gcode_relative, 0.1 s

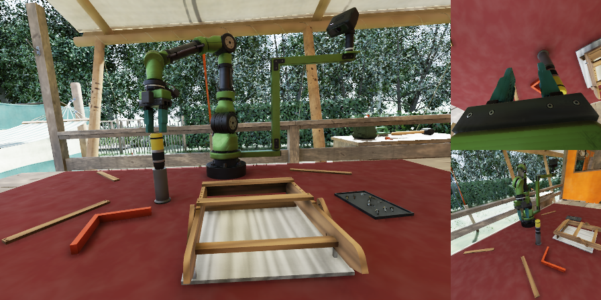R 182 -217 212, 10 -3 -99, 35 94 1, 44. Camera 864 39 243, -99 -4 -16, -4 100 -5

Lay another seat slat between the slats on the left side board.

G91 G1 X-11.3 Y-18.0 Z-8.1 A-0.5 B-0.5 C-7.2 S43.7
